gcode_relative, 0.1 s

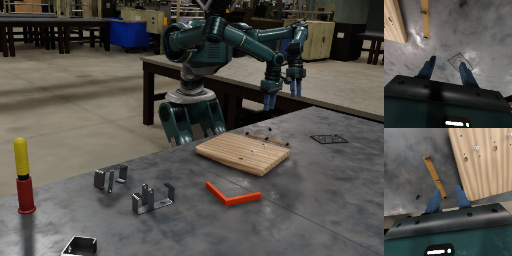R 453 -37 934, 1 -1 -100, 7 -100 1, 36. L 457 168 966, 25 -9 -96, -13 98 -13, 57. Base. Camera 1322 -1359 1353, -67 66 -33, 69 72 5

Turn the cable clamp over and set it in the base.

T1 G91 G1 X0.2 Y-13.7 Z5.3 A0.1 B-0.1 C-1.5 S35.7
T2 G91 G1 X-12.1 Y-2.9 Z-18.8 A1.5 B1.4 C-6.2 S57.0
